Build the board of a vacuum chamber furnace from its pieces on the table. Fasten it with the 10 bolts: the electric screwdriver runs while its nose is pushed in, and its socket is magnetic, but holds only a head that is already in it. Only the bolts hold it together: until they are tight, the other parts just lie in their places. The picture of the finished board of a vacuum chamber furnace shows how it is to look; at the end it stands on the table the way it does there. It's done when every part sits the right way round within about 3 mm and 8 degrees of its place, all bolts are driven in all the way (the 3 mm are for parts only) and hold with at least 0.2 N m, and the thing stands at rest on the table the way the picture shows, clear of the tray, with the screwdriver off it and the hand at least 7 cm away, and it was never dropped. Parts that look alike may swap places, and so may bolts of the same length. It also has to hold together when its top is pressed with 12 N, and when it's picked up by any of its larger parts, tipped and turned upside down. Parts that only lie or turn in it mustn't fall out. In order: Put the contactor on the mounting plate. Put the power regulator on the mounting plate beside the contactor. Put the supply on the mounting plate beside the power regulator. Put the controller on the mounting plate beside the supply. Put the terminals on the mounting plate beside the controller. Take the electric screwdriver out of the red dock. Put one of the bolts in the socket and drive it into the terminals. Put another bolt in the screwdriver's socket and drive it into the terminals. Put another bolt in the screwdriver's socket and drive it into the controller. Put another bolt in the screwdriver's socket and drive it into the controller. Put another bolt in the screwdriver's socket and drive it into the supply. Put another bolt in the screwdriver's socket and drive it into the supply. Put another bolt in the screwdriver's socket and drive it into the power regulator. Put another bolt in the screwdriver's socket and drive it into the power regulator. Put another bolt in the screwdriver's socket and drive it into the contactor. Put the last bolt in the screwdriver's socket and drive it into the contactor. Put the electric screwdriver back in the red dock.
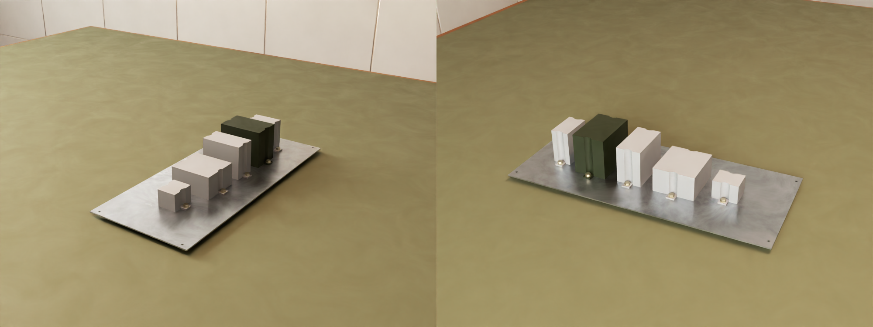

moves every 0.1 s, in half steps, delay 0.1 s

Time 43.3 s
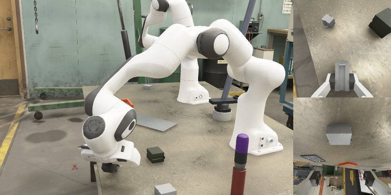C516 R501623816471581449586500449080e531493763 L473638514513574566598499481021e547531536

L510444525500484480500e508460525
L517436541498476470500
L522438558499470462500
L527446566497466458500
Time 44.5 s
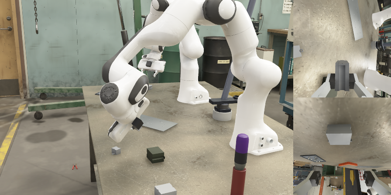C516 R501623816470581449586500449080e531492763 L491618558528563572549426546021e557504559

L535496585488472453500
L535496585488472453500
L537498587486472455500
L539500585484472455500
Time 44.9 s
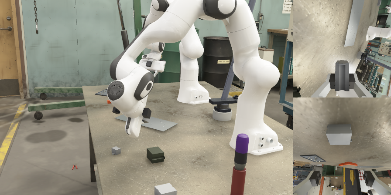C516 R501623816470581449586500449080e531492763 L499617577534560573509421561021e561500566

L539502585484474453500
L538502583484474453500
L538502583482474454500
L536500583482474454500
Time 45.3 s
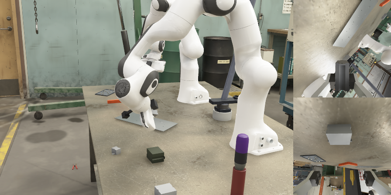C516 R501623816470581449586500449080e531492763 L508618595539557572469435569021e564497572

L536502583480474454500
L534510583478476454500
L534518583478476454500e495504536
L534532579477476456500
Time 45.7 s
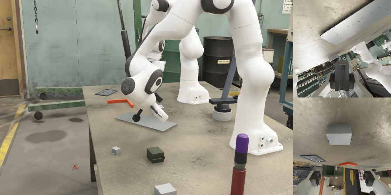C516 R501623816471581449586500449080e531492763 L516620613545554571436464568021e565496579

L531542571477478458500
L525550560479480462500
L518550546484484471500
L510548529489490483500
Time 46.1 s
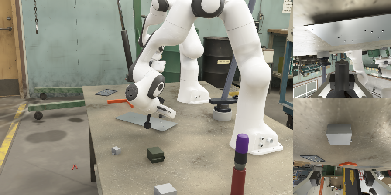C516 R501623816471581449586500449080e531492763 L521630627550552570421495561021e559501585

L503544514495494492500
L500532504
L502520500
L500508500
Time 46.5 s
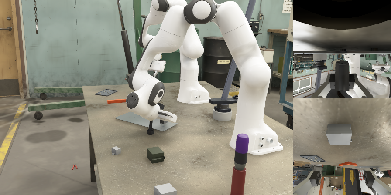C516 R501623816471581449586500449080e531493763 L522637628550551570419499559021e554506587

hold
hold
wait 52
L500502500
L500504502
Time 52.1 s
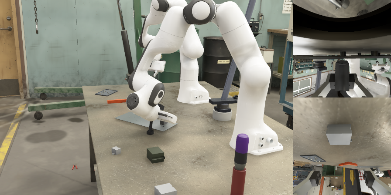C516 R501623816471581449586500449080e531493763 L522638629550552570419499559021e554506587

L498504502498498498500
L498504502
L500506502
L500506502
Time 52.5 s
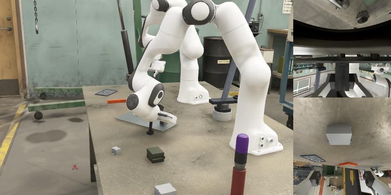C516 R501623816471581449586500449080e531493763 L522639629550552570418500558021e553507587

L500506502
L500506500
hold
L500504498
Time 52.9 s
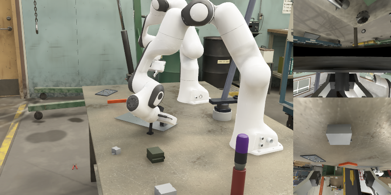C516 R501623816471581449586500449080e531493763 L522640629550552570418501558021e552507587

hold
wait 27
L500502500500500500515
L500502500500500500509
hold
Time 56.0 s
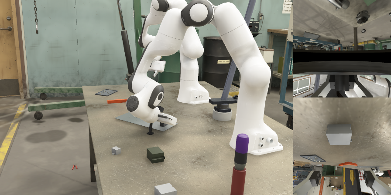C516 R501623816471581449586500449080e531493763 L522640629550551570418500558023e552508587

hold
hold
hold
L500498500
L496492496
